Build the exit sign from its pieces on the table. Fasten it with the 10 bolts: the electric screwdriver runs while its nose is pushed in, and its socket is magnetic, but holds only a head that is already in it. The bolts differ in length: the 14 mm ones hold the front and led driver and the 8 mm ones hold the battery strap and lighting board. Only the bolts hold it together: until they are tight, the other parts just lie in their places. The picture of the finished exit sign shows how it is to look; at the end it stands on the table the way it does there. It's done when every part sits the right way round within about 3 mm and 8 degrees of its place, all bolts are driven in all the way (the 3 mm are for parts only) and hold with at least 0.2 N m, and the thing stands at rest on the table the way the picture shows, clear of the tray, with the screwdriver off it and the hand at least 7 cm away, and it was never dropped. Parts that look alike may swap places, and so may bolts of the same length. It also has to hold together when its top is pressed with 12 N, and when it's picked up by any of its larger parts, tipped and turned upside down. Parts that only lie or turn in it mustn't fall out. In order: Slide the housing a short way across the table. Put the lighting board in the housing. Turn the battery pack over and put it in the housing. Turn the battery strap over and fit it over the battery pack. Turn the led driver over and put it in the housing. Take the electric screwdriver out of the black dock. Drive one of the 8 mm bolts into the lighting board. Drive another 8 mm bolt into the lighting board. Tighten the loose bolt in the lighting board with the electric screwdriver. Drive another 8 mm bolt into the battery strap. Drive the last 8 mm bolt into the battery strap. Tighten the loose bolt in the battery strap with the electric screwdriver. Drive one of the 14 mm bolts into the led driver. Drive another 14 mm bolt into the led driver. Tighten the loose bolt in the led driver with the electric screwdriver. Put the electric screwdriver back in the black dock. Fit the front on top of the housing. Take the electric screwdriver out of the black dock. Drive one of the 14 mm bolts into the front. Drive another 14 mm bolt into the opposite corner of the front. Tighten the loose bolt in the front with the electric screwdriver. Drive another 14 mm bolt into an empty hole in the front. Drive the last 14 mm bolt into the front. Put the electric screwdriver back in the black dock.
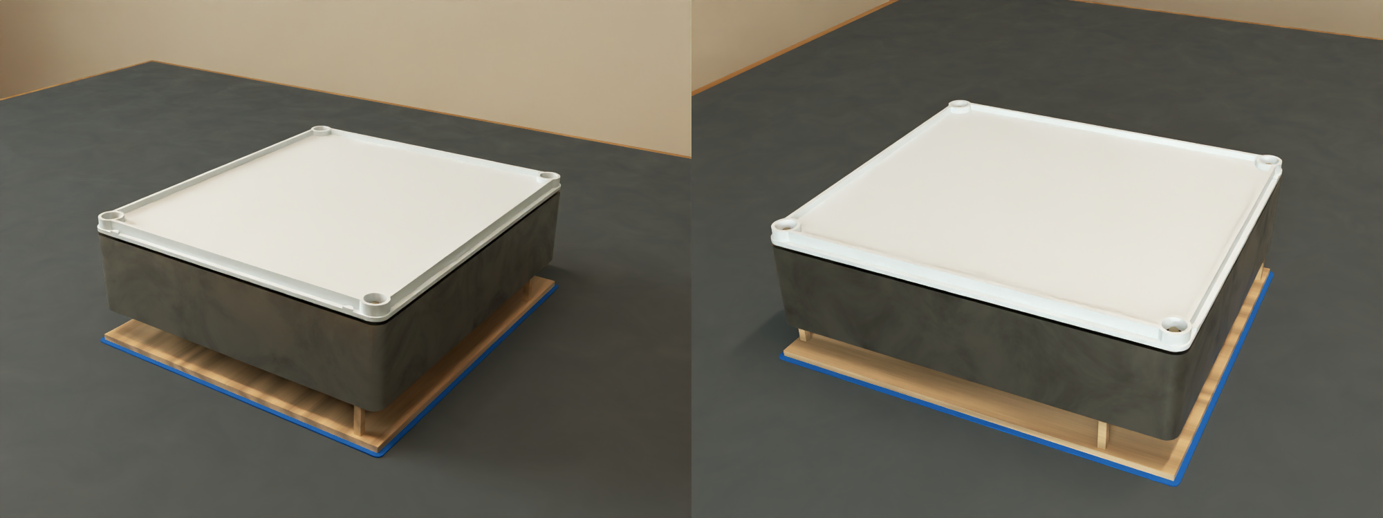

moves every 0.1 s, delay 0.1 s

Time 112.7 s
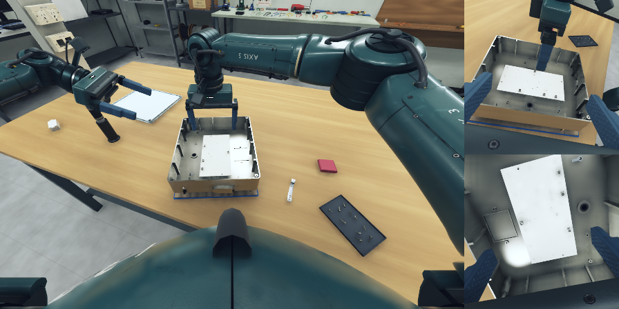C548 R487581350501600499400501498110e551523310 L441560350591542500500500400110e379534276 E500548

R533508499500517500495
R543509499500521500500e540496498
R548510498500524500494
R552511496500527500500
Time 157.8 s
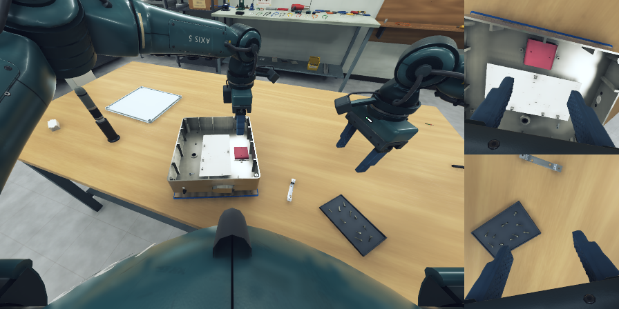C548 R573578317499600499488501599075e628529266 L505580350500600500503500400064e447509307 E500548

R470524504500514500508 L460499484500503500500
R467527505500516500500 L455498483500503500500
R466528506500517500509 L452498482499503500500
R467527506500517500500 L453496482499503500500e456490483
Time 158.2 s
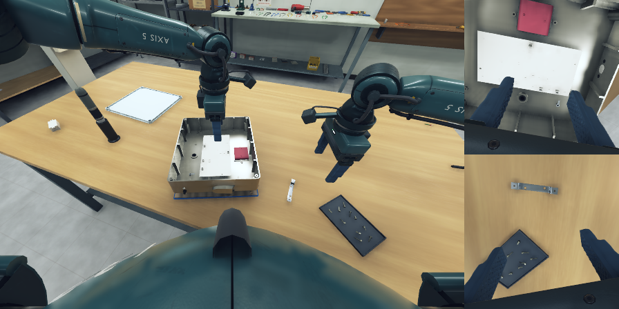C548 R561589319500600499508501600091e624531275 L488580343500600500499500400064e431504303 E500548

R469526504500517500506 L454496482499504500500
R472523503501515500500 L454496482500504500500
R474519504501512501500 L453497481500503500500
R480514503500509501500 L453497480499503501500
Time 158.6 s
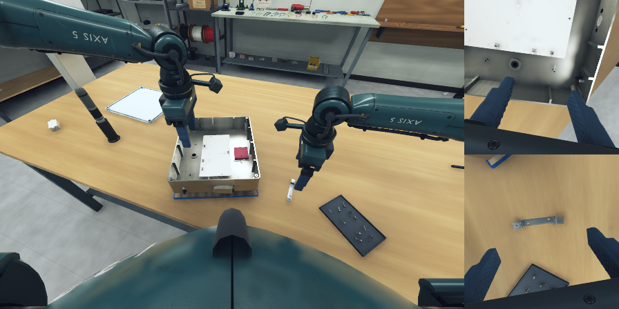C548 R548599321500600500531500595102e615534286 L469578335501600501493501400064e411501295 E500548

R487511501500506500500 L454497480499504501500e462501471
R494506501e495500505 L455497479499504500500e460509470
R497502500500501500500 L456497478500503500500e459517469
R499500500 L457497480500503501500
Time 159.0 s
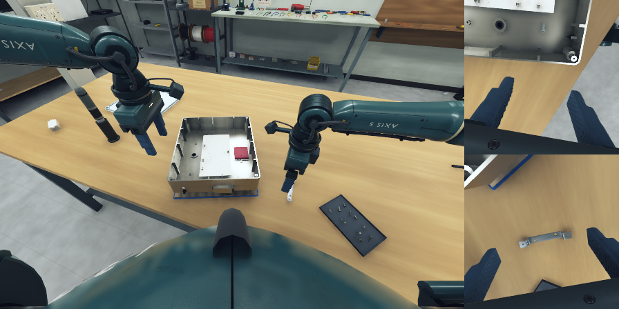C548 R543603321500600500538501592102e611536291 L449577327501600500488500401064e394503283 E500548

L457497482500503501500e466522467
L461498484499503501500
L467499485499502500500
L476498488500502500500
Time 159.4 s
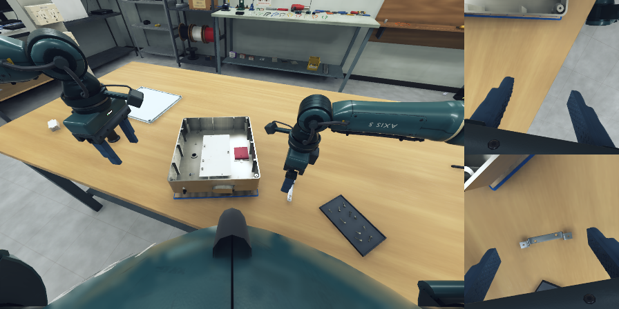C548 R543603321500600499538501592102e611536291 L432576319501600500484500401064e379512269 E500548

L483499491
L490499496
hold
hold
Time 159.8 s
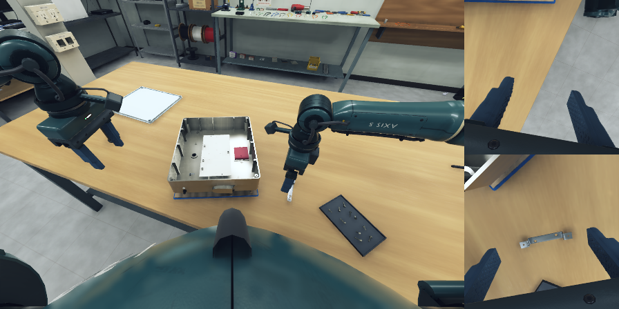C548 R543603321500600499538501592102e611536291 L426575316501600500483500402064e374516261 E500548

L500500500
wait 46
R502502500
R504505499
R507510498
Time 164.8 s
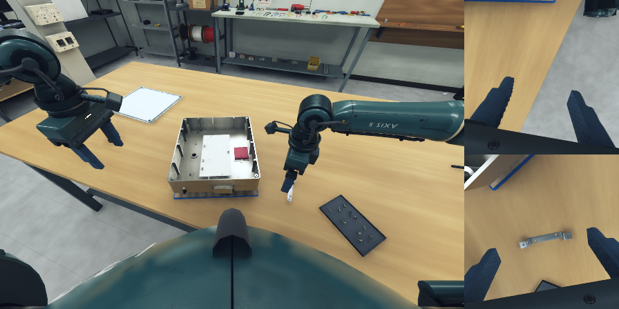C548 R543603321500600499538501592102e611536291 L426575316501600500483500402064e374516262 E500548

R509516497
R511519495501501500500
R511520494
R508516495
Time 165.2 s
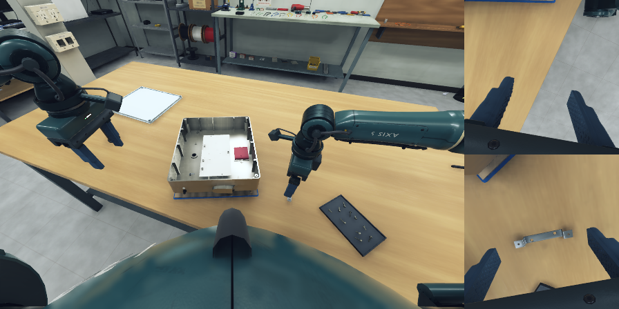C548 R547609320500600500539500592102e613539288 L426575316501600500483500402064e374516261 E500548

R505511497
R502506499
hold
hold
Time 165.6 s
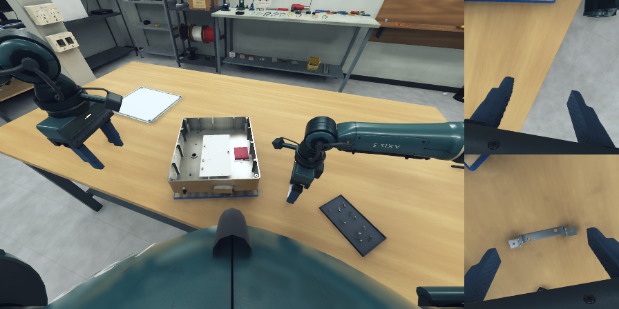C548 R549614318500600500539500592102e615541287 L426575316501600500483500402064e374516262 E500548

hold
R500500500
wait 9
R500502499
R501506499
R501511499
R500514500
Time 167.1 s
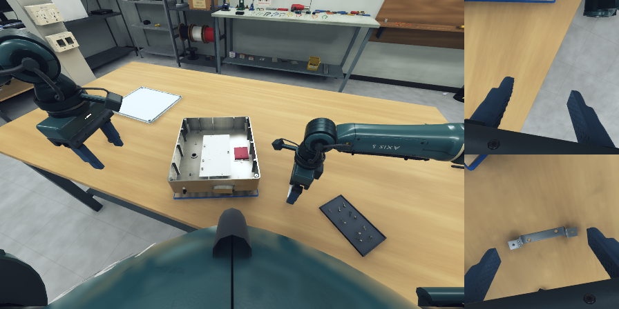C548 R549615318500600500539500592102e615542287 L426575316501600500483500402064e374516262 E500548

R500513501
R500509501
R500505500
R500502500
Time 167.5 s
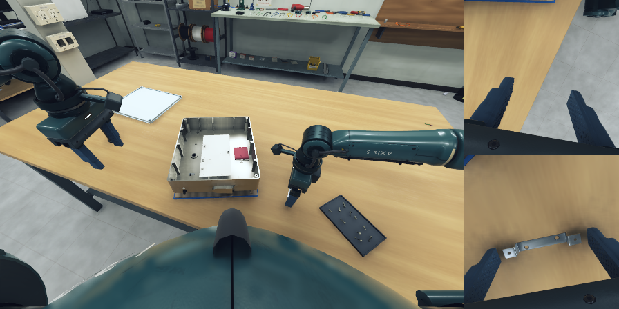C548 R549620318500600500539500592102e614544287 L426575316501600500483500402064e374516262 E500548

hold
R500500500500500500473
hold
hold
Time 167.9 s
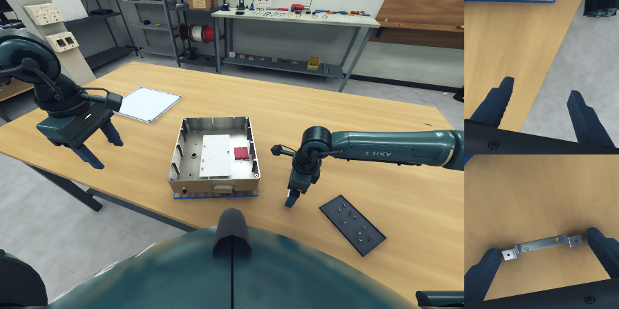C548 R549621318499600500539500592099e614544287 L426575316501600500483500402064e374516262 E500548

hold
hold
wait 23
R500498500 L502500500500500499500
R500495500 L506499501500500496500
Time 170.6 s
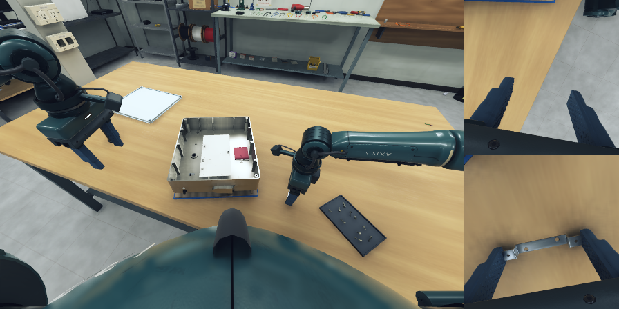C548 R549621318499600500539500592087e614544287 L426575316501600500483500402064e374516262 E500548

R499491500 L512498503499499492500
R499486500500502501500 L519498506499499486500
R497481501500506503500 L527497508500498480505
R494476502499511506500e506489495 L535495508500497475500
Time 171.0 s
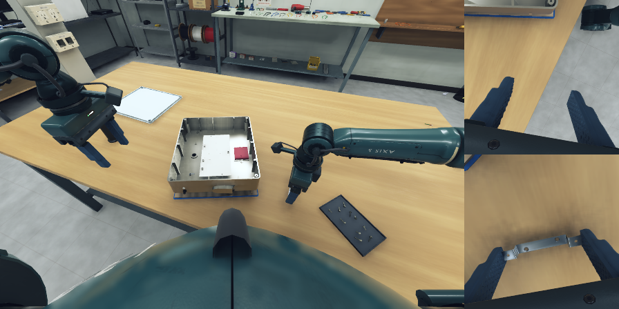C548 R549617318499600500540500592087e615543287 L431574317512599499484501401064e374517262 E500548

R489474502497517510500 L541492509499497471497
R485473503496523514500 L544492510498497468500
R482474503494528517500 L545491511498497466500
R480475503492532519500 L544489512498497466500
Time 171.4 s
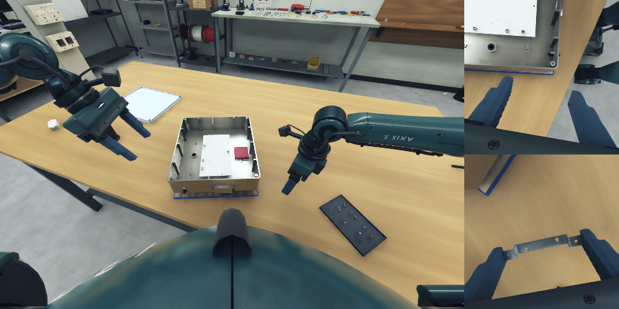C548 R545606319485599499560510580087e617539284 L447572321550587499489505401066e373521263 E500548

R479475504489535520500 L544487513498497466500e502513511
R478474506487535520500 L544487512497498466500
R478474507484533521500 L542488511497498467505
R478475506482531521500 L539489511497498468500
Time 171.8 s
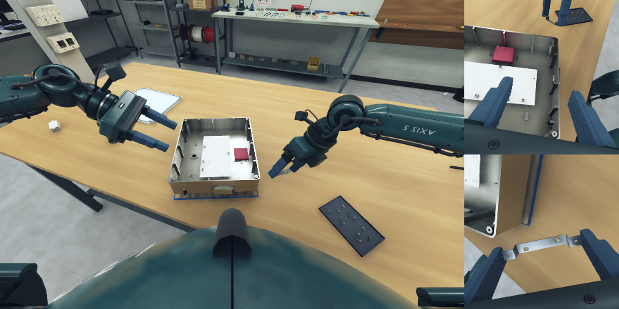C548 R536597321458591499583539540087e621540279 L466568326585553499495505400066e374529267 E500548

R478474505479530521500 L536488510497498470500
R479473505477529520500 L529489508498499474497
R479474506475527520500 L522491505498499479500
R479475506473525521500 L515493503499499486500
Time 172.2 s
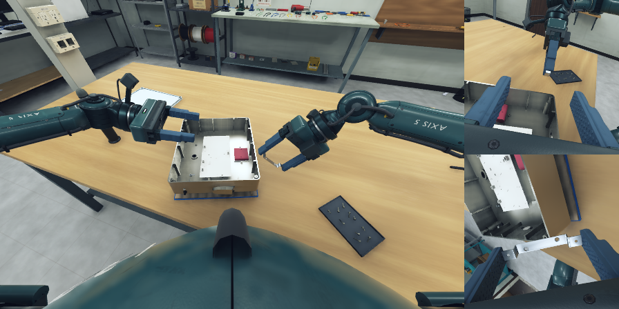C548 R527586323432574499573567487087e622542277 L480563330599515499499502400068e378541275 E500548

R477477505471522521500 L509496502499500491500e504508506
R475478506469520521500e496509505
R473479507467517521500
R473478507467515521500
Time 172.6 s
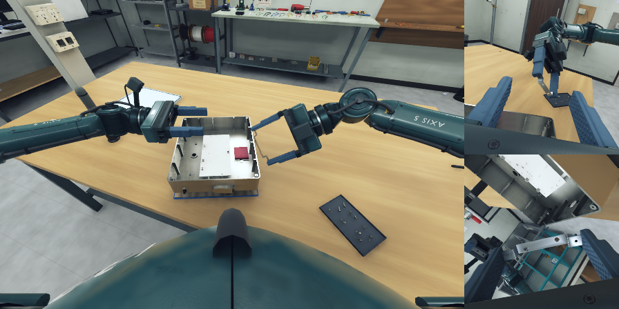C548 R518575326413550499540567438087e622544277 L484560332600500500500500400068e380544277 E500548

R475480507466513520500
R478480508466510519500
R480482508468507518500
R482484506473505516500
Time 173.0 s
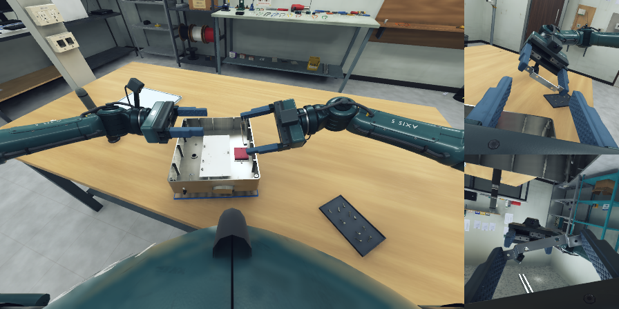C548 R507567329402522499509534406087e618550281 L484561332600500500500500400068e380544277 E500548

R486488504479503513500
R490491502486502509500
R494494501491501505500
hold
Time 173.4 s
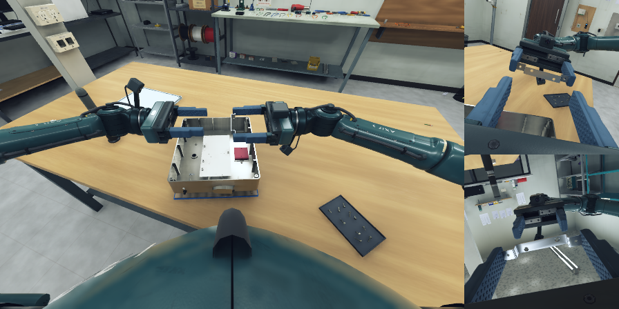C548 R501561331400503500500503400087e614556284 L484561332600500500500500400068e380544277 E500548

R500500500499500501500
hold
R500500500
hold
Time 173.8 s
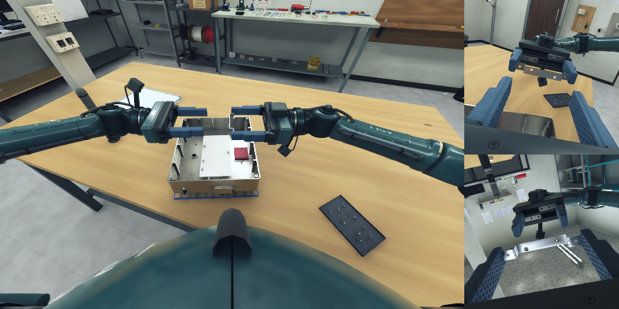C548 R500561331400500500500500400087e614557284 L484561332600500500500500400068e380544277 E500548

hold
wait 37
L504500500
L510500500
L517500498
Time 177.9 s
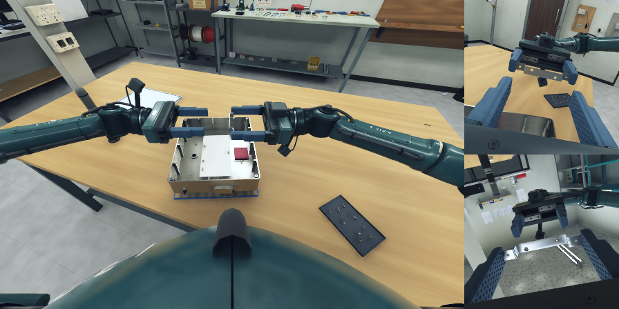C548 R500561331400501500500500400087e614557284 L485561332600500500500500400068e380544278 E500548

L522500497501500501500
L524501497
L524500498
L519500499
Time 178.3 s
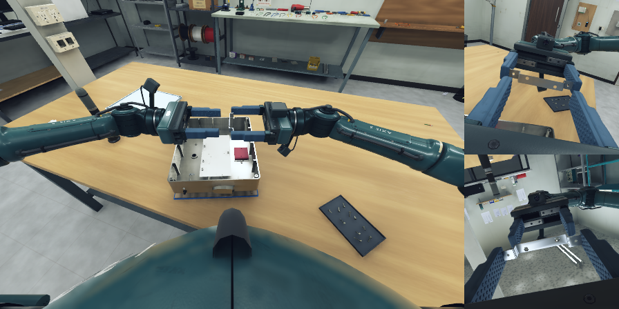C548 R500561331400501500500500400087e613557284 L495561331600501499499501400068e383545282 E500548

L513499500
L508500500
L505500501
hold
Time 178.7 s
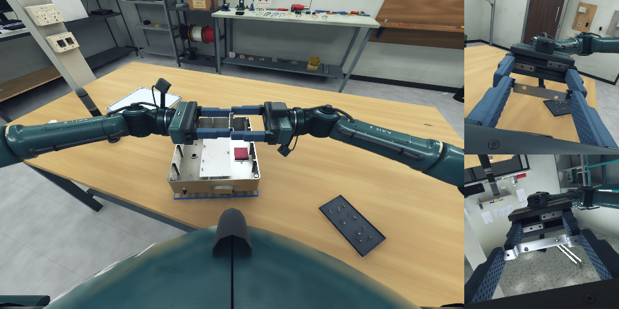C548 R500561331400501500500500400087e613557284 L500561330600501500500501400068e386546285 E500548

hold
L500499500500499500479
hold
L500500500500500500500
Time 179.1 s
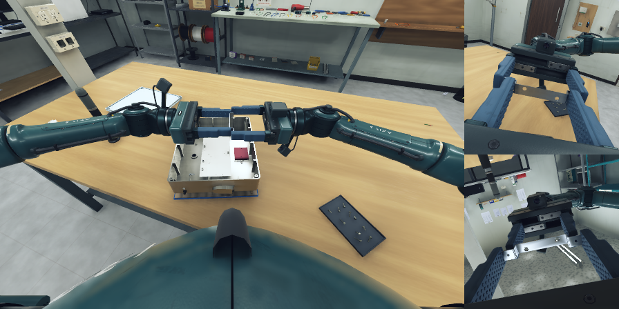C548 R500561331400500500500500400087e614557284 L500560331600501500500501400061e387546285 E500548

hold
hold
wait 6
R500500500500500500515
hold
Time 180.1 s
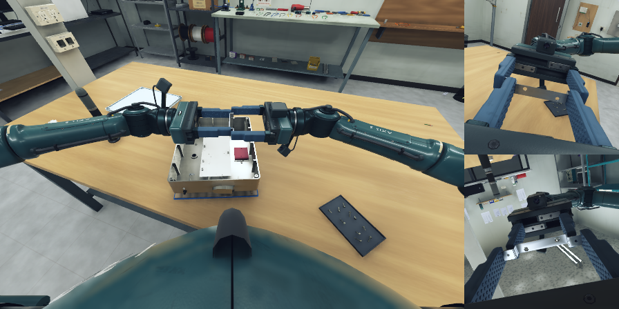C548 R500561331400500500500500400087e614557284 L500561331600501500500501400060e387546285 E500548

hold
hold
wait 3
R503500500
R508499501
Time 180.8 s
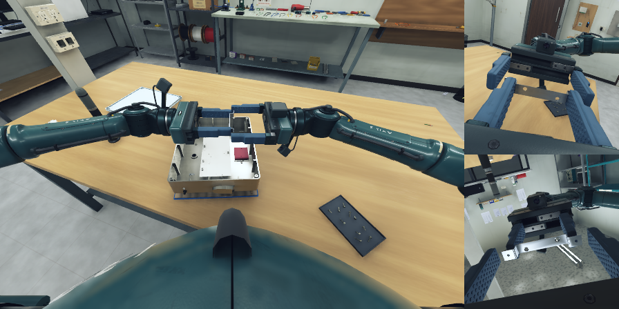C548 R500561331400500500500500400102e614557284 L500561331600501500500501400060e387546285 E500548

R516499501
R524499501
R530499501
R532499501
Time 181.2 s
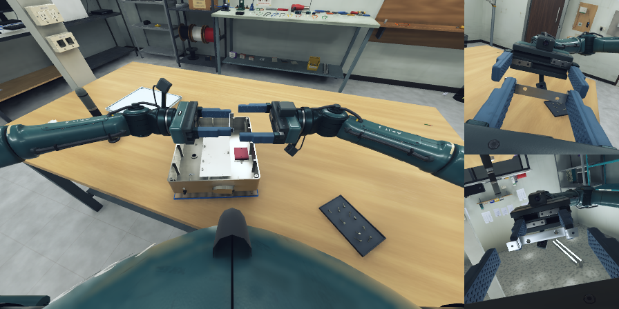C548 R506560331400501500500500400102e617556281 L500561331600501500500501400060e387546285 E500548

R526500501
R517500501
R509500501 L500500500
hold
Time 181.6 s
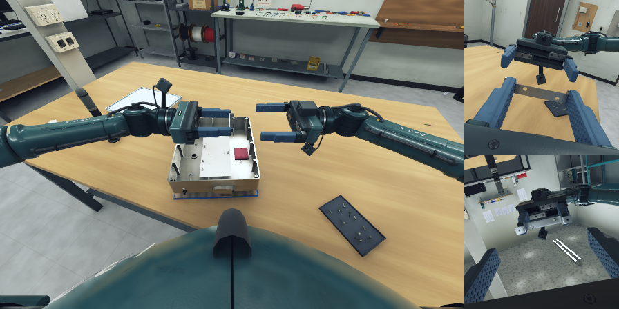C548 R517560331400500500500500400102e621555275 L500561331600501500500501400060e387546285 E500548

hold
hold
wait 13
R501500500503500499500 L501501501500500502500
R503501499506500497500 L503504502500500505500
